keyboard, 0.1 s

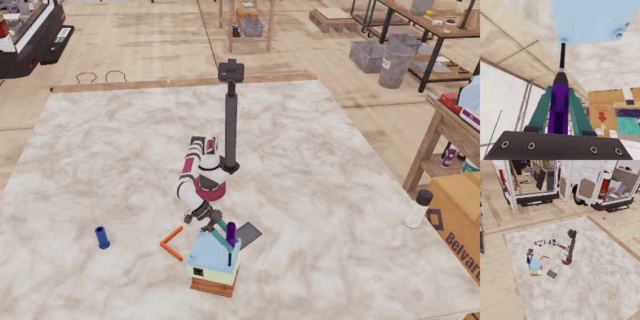R 6 964 751, 66 69 -32, 42 1 91, 30. Camera 1292, 2 63 78, 100 -3 0

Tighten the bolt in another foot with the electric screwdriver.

> x30
